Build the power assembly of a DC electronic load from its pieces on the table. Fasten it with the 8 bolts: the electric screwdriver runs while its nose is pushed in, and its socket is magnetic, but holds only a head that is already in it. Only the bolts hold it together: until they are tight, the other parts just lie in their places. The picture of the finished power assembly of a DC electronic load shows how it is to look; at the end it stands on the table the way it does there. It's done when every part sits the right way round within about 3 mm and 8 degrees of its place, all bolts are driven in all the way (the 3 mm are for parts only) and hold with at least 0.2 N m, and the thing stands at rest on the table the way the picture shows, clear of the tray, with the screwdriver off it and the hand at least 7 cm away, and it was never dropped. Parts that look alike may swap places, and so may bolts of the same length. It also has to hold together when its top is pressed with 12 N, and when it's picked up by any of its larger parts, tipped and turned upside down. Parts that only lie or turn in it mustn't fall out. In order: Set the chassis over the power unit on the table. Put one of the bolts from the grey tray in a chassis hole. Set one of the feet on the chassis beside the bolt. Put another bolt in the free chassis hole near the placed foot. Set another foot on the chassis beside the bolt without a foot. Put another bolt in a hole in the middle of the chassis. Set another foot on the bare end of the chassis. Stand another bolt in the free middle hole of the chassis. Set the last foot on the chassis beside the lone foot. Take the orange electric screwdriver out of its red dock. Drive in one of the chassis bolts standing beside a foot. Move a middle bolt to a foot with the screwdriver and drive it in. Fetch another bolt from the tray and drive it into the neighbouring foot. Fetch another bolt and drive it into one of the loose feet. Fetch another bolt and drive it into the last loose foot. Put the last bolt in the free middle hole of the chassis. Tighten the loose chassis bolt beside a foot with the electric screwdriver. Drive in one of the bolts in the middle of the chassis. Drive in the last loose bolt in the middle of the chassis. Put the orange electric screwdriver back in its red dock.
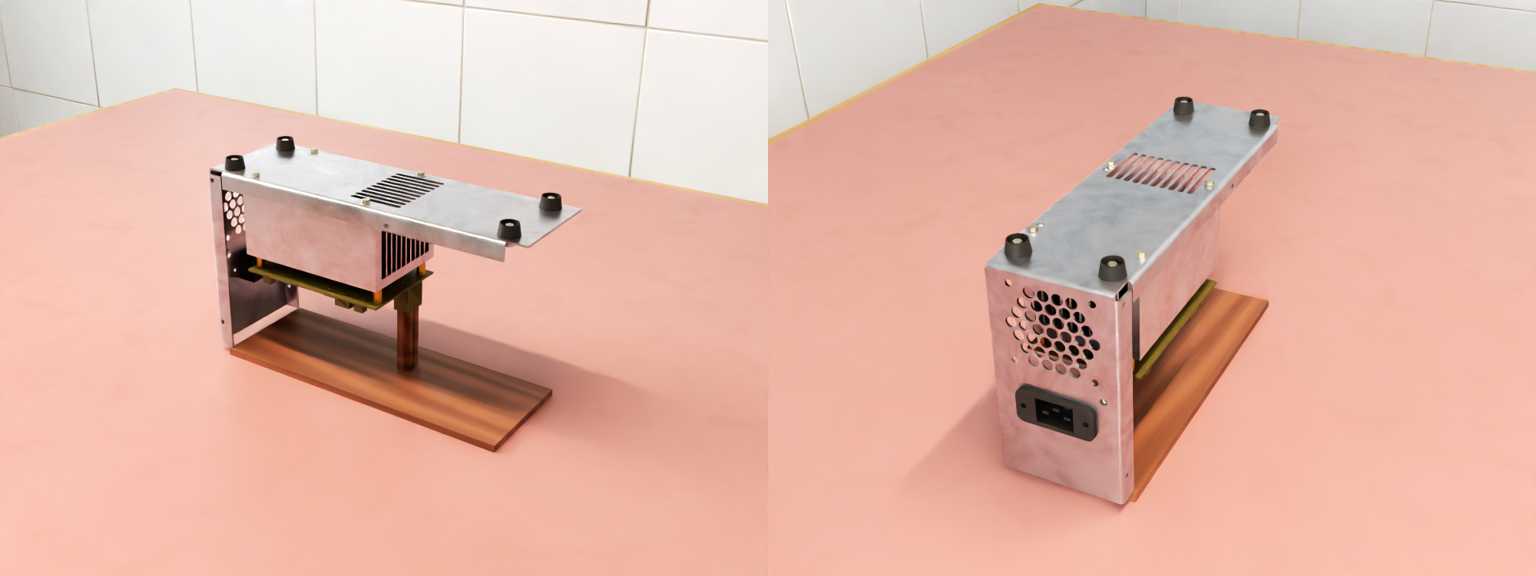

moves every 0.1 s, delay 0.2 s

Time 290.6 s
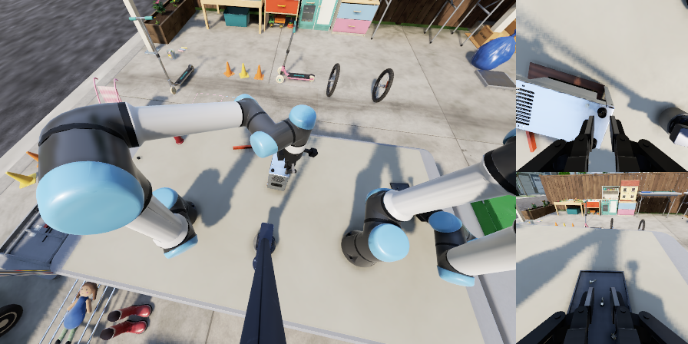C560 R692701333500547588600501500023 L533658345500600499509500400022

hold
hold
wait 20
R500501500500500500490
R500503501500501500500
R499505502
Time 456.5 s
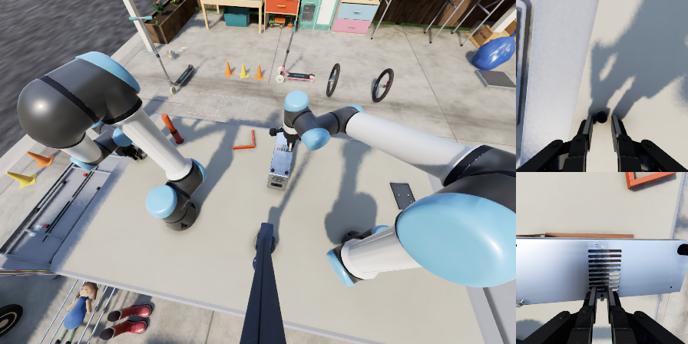C560 R540664377511599511519487597014 L326706389501600500600499509032

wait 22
L500500500500500500493
L500500501
L499500503
L499500503
L499501502
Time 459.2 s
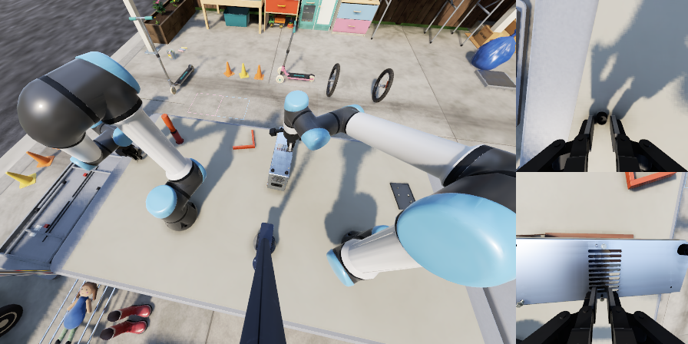C560 R540664377511599511519487597014 L326706389501600500600499509023

L500502501
L500503500
L500503500
L500500500
hold
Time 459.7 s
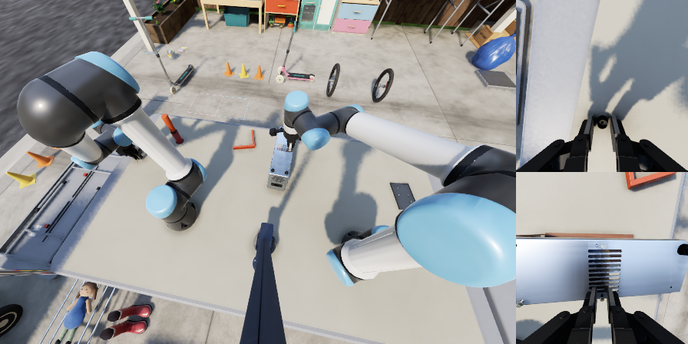C560 R540664377511599511519487597014 L326706390501600500600499509023

hold
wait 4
L500499500
hold
hold
hold
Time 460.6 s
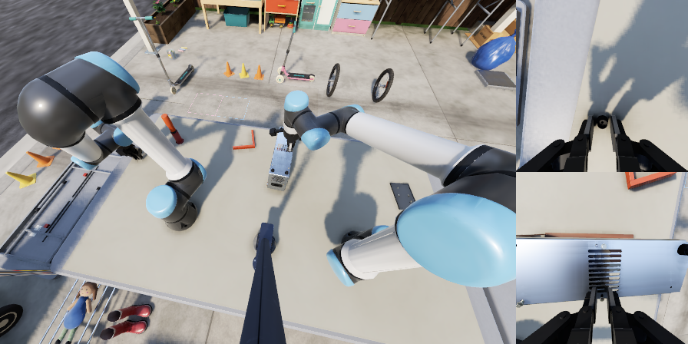C560 R540664377511599511520487597014 L326706390501600500600499509023

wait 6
L500499500500500500477
hold
hold
hold
hold
hold
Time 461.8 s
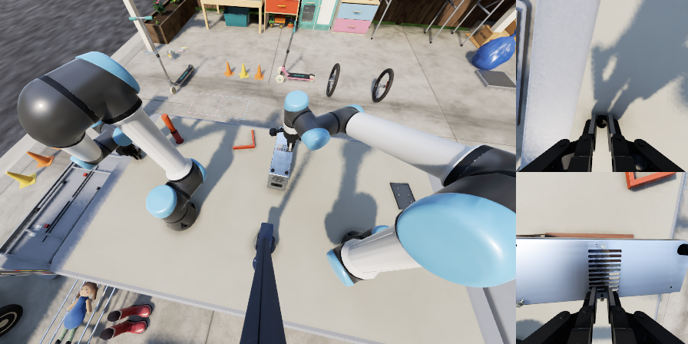C560 R540664377511599511519487597014 L326706390501600500600499509014

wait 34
R500498500 L500498500
R500492500 L499493500
R501484500500500500508 L500485500
R504476502501501500500 L505477499
R509470506501502500500 L514474499500501500500
R515465513503504500500 L530479501499502500500
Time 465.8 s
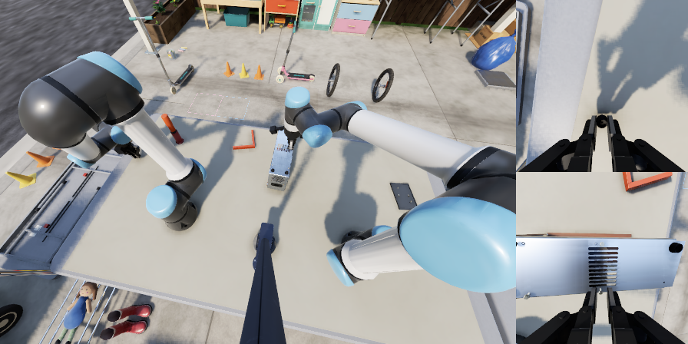C560 R541659377511599511520487597022 L326701390501600500600499509015

R520463519504505500500 L545486503499503500500
R523460523504506501500 L552489505500504500500
R524459523504506501500 L553490505500504499500
R527458522505507501500 L555490505500504499500
R529460519506507501500 L554490504500503499500
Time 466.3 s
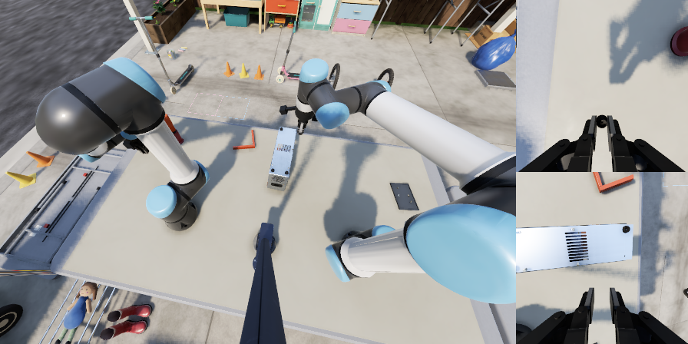C560 R550639386511598517528481594022 L347692391500600500600500504015

R533462517507509501500 L553491504500503499500
R537467513508510501500 L551492504500504499500
R542472508509511502500 L553491503500504499500
R547477503510512503500 L553489504500504499500
R550484497510513503500 L552489504500504499500
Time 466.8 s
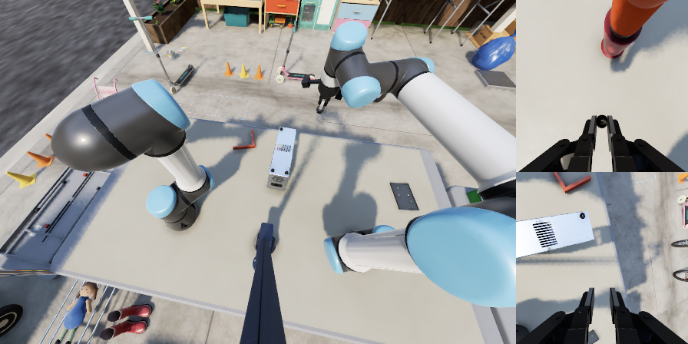C560 R568619395511596527543471585022 L376687394500600500600500497014

R552489492511513504500 L552490503500504499500
R553495489511513505500 L552490503500503499500
R554499486511513505500 L553489503500503499500
R554500484511513505500 L553489503500504499500
R552500484511512505500 L551490504500504499500
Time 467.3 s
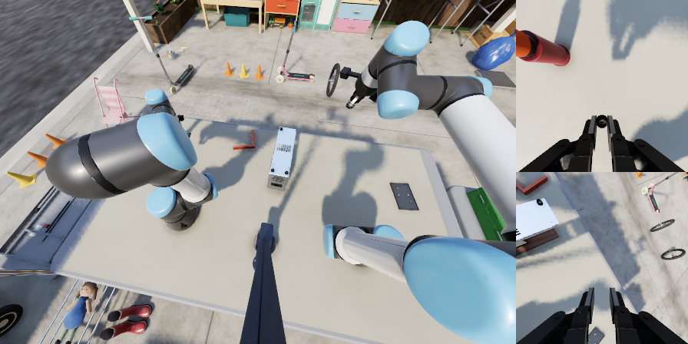C560 R599612391512589544567460563022 L407681395499600499600501490014

R551500485511512506500 L552489504500504498500
R550500485511512506500 L553488505500504498500
R550500485511511507500 L552489505500503499500
R550500485511511507500 L551490505500503499500
R552500485511511508500 L553490505500504499500
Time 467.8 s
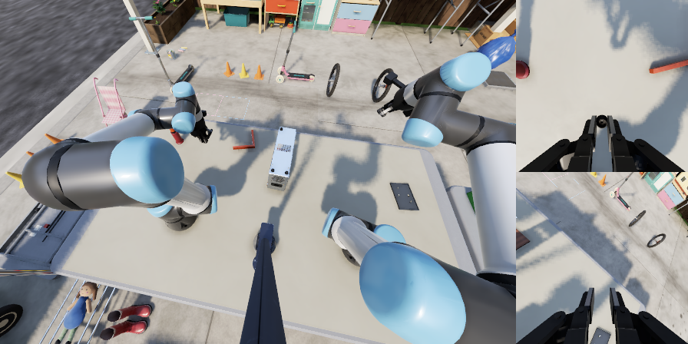C560 R627612383512580559583459538022 L435675398499600499599501483014

R552501484510510508500 L553490504500504499500
R551505483510510509500 L553490503500504499500
R550509481511510509500 L554489504500504498500
R548515480510509509500 L554490505500504499500
R546521478510508509500 L555490506500503499500
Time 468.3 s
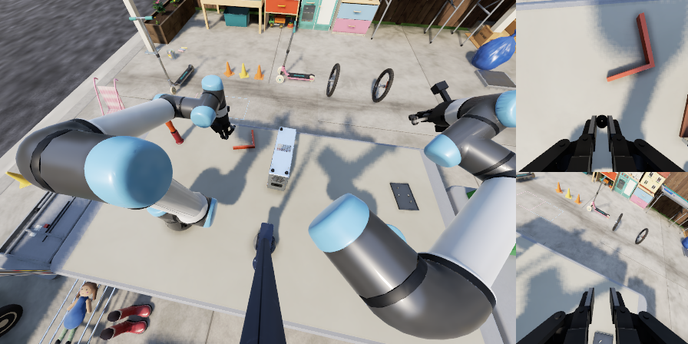C560 R655614374513569571594469513022 L464669399499600500597501476015

R542526477509507508500 L555491505500503499500
R538531477508506507500 L555492504500504499500
R533537477507505507500 L555491505500504499500
R526540477506504506500 L554490505500504499500
R521543477504504505500 L554489504499503499500
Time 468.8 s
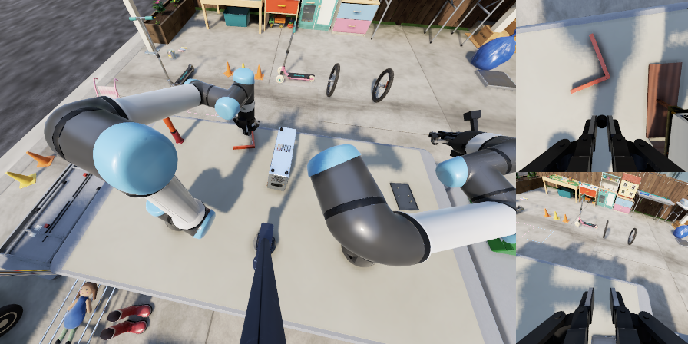C560 R675627363513559580598481498022 L490664401499600500596501470015

R518545478503503504500 L554489503500503499500
R515547479503502503500 L554489503500504499500
R513548479503502503500 L553490503500504499500
R513547478503502503500 L553491503500504499500
R513547477502502503500 L552491503500504499500
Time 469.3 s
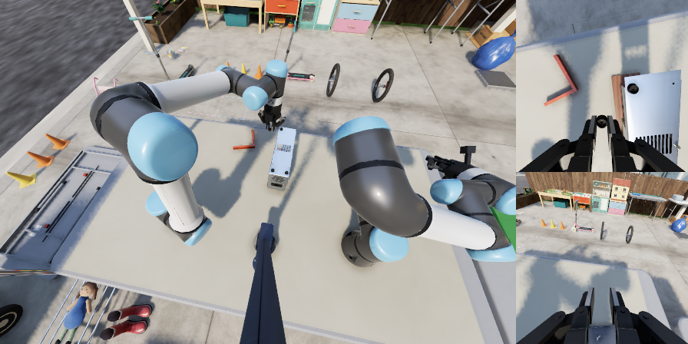C560 R685651351513553584599490491022 L519658403499600499593501464015

R512547478502502503500 L547492503500503499500
R512547478502502503500 L539496502500502499500
R512548479502502503500 L529506502500502499500
R512545481502502503500 L517515502
R511542483502502503500 L508517501
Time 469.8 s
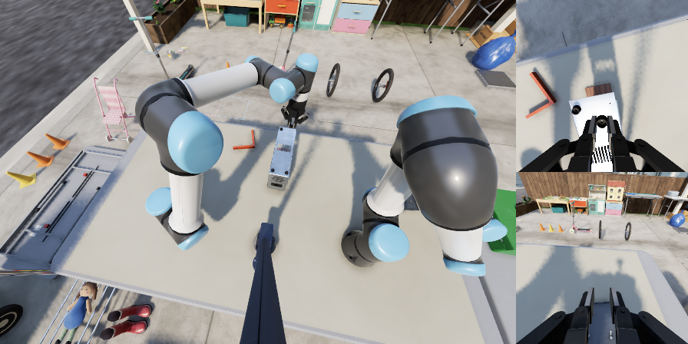C560 R692677339513549586599496487022 L544655405499600499591501459015

R510536487502501502500 L502512500
R506531492501501501500 L500506500
R503526496
R501519498
R500514499
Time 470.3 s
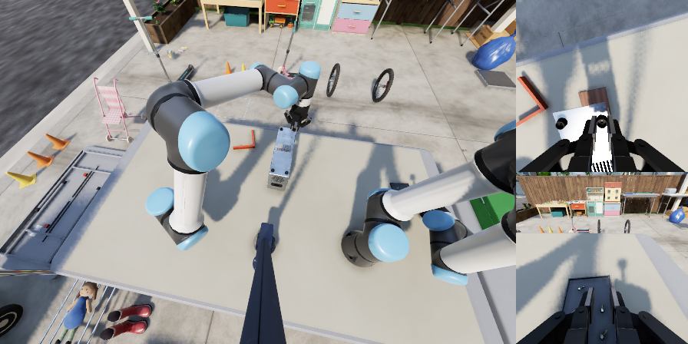C560 R697698332513547587599500486022 L547661405500600499591500458014

hold
R500501500
hold
hold
hold
hold
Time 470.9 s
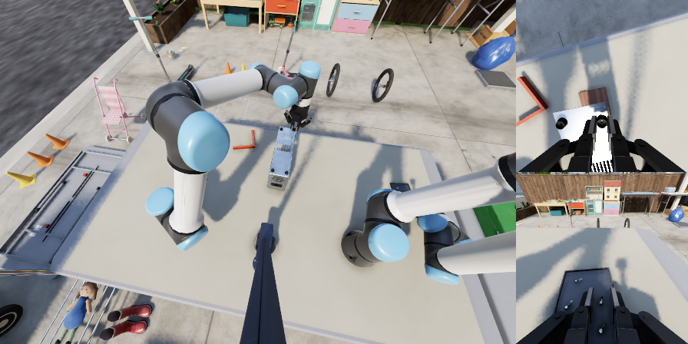C560 R697702332513547587599500485022 L547661405500600499591500458014

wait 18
L500501500
L500503500
L500504500
L500504501
L500504501
L500504500
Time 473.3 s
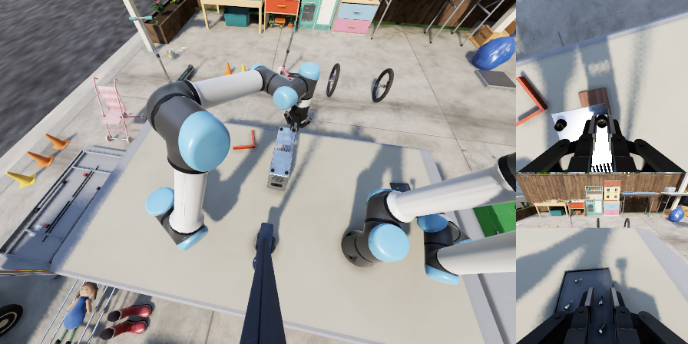C560 R697702332513547587599500485022 L547662405500600499591500458014

L500503500
hold
hold
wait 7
L500500500500500500514
L500500500500500500507
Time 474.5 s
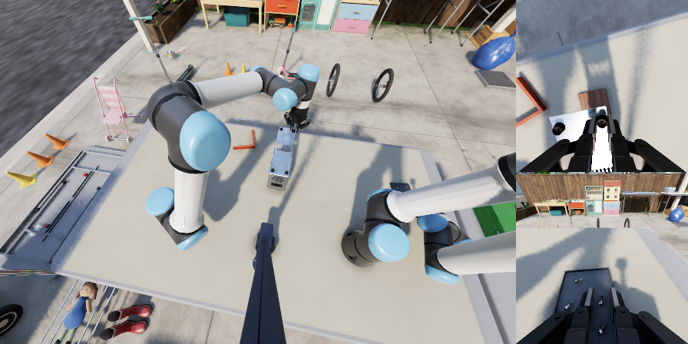C560 R697702332513547587599500485022 L547664405500600499591500458014

hold
hold
hold
hold
hold
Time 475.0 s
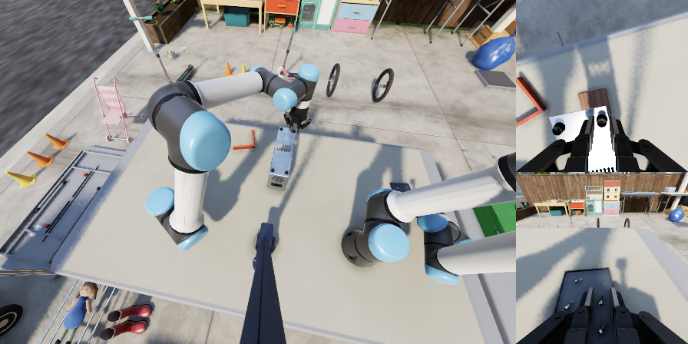C560 R697702332513547587599500485022 L547664405500600499591500458022

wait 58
L500498500
L500492500
L497486501500500500540
L489482502500500500540
L478484503500500500540
L464489505500500500527
L454496506
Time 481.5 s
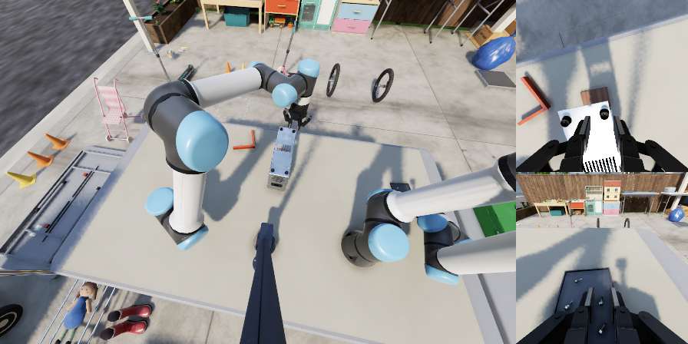C560 R697702332513547587599500485022 L545659406500600500591500458048

L448497506
L447496506
L445496506
L445497505
L445496505
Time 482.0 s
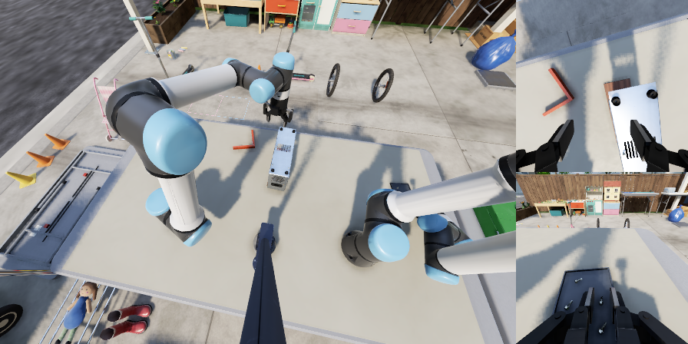C560 R697702332513547587599500485022 L518655409501600500591499458075

L446495505
L447495505
L445495506
L445496506
L447497506
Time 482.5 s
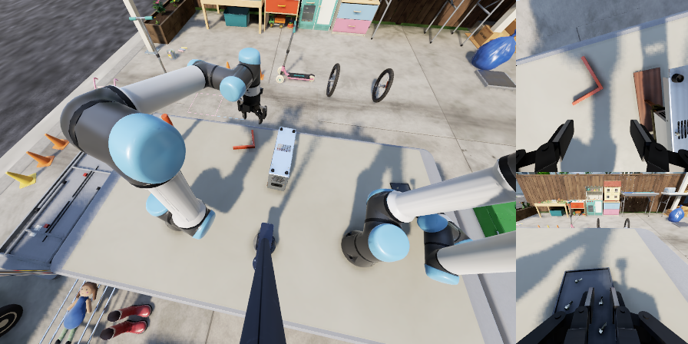C560 R697702332513547587599500485022 L491653411501600500591499458075

L446498506
L445497506
L446497506
L445497507
L445496507
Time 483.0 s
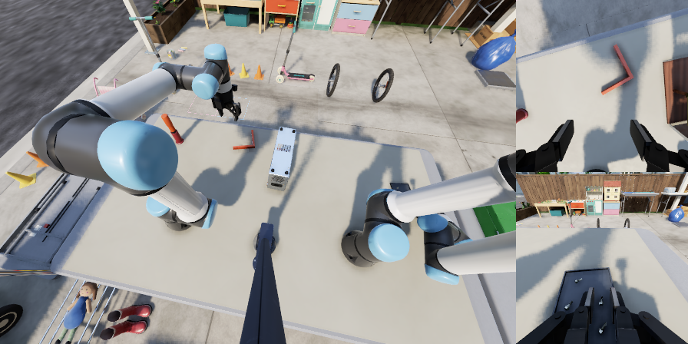C560 R697702332513547587599500485022 L462651414501600499591499458075

L447496507
L447495506
L447496506
L446496507
L445497508
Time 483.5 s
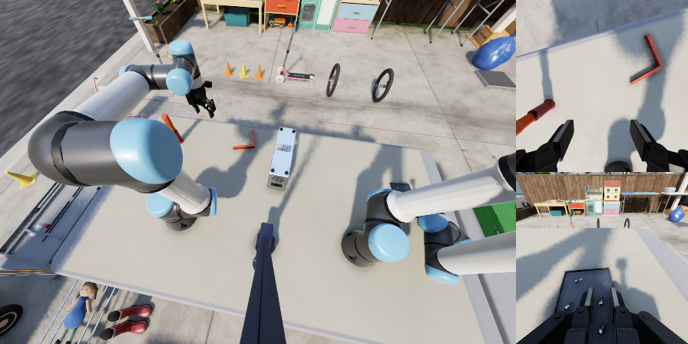C560 R697702332513547587599500485022 L432649417501600500591499458075

L445497508
L444497508
L446496507
L448496507
L453498506
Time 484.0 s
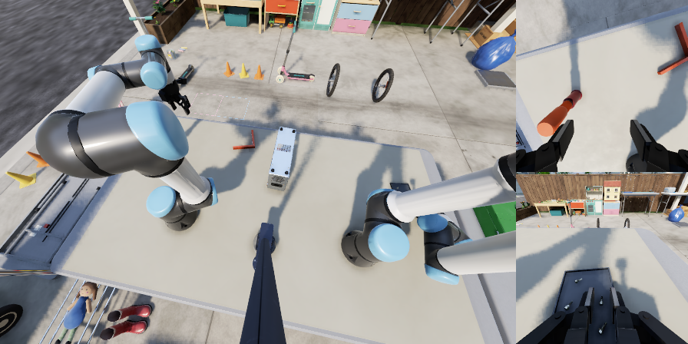C560 R697702332513547587599500485022 L403647420501600500591499458075

L462501504
L475511503
L487520502
L496520501
L500514500
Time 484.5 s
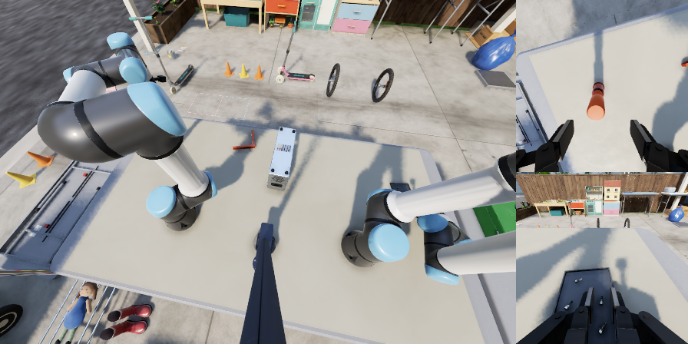C560 R697702332513547587599500485022 L380649423501600499591498458075

L501507500
hold
hold
hold
hold
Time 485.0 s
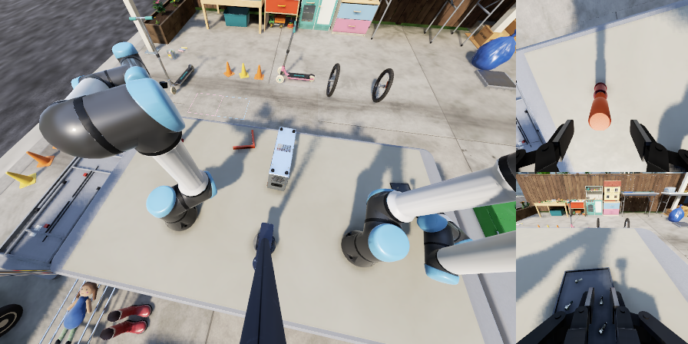C560 R697702332513547587599500485022 L380654423501600499591499458075

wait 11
L499501500500500500489
L498506501
L497512502
L498518502
L499522501
L500525500
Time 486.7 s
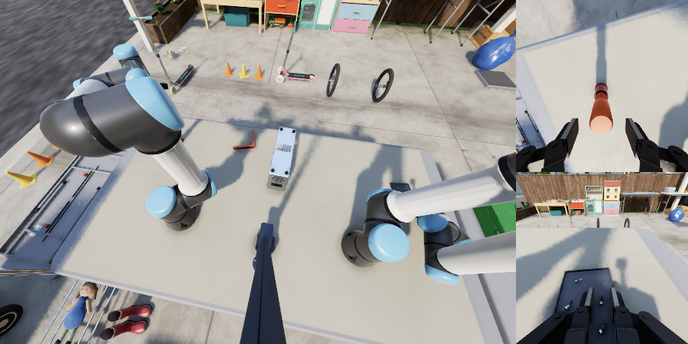C560 R697702332513547587599500485022 L379657423501600499591499458064

L500524500
L500519499
L500515499
L500508500
hold
